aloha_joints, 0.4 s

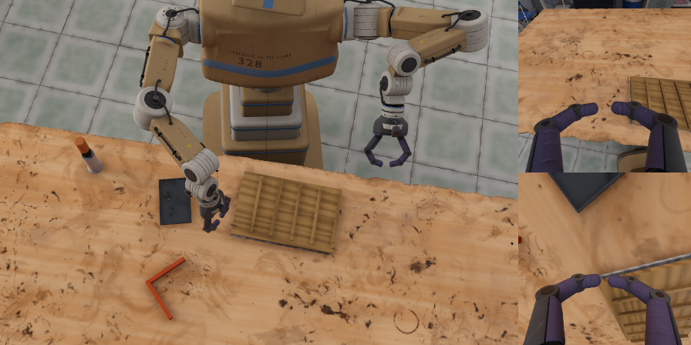R joints 105 15 -108 63 -69 17 -5, 535 -169 51, 12 16 -98, -83 56 -1, 9, tips 0 -13 130, 0 12 130. L joints 143 56 -113 138 -70 -16 -105, 458 298 232, 74 -6 -67, -9 -100 0, 17, tips 0 17 130, 0 -16 130. Torso joints 371. Base. Camera 1052 -116 1742, -37 4 -93, 5 100 2
[2.494, 0.969, -1.979, 2.401, -1.223, -0.272, -1.831, 0.13, 0.000, 0.017, 0.130, 0.000, -0.016, 0.130, 1.830, 0.256, -1.879, 1.095, -1.209, 0.292, -0.079, 0.07, 0.000, -0.013, 0.130, 0.000, 0.012, 0.130, 0.371, 0.000, 0.000, 0.000]

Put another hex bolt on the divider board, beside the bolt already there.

[2.486, 0.970, -1.977, 2.401, -1.224, -0.276, -1.831, 0.13, 0.000, 0.017, 0.130, 0.000, -0.016, 0.130, 1.883, 0.411, -1.968, 1.227, -1.266, 0.285, 0.507, 0.07, 0.000, -0.013, 0.130, 0.000, 0.012, 0.130, 0.372, 0.000, 0.000, 0.000]
